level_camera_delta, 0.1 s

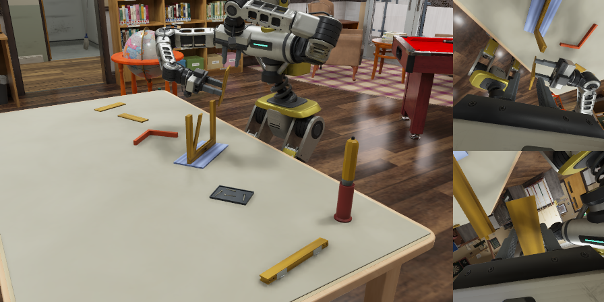R -20 405 1565, 94 26 -24, 29 -22 93, 47. L 16 284 1477, -7 91 41, -95 -19 26, 35. Base. Camera 613, 0 39 92, 100 0 0

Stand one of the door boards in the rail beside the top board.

R515495474513505490490 L500500500 B500500500
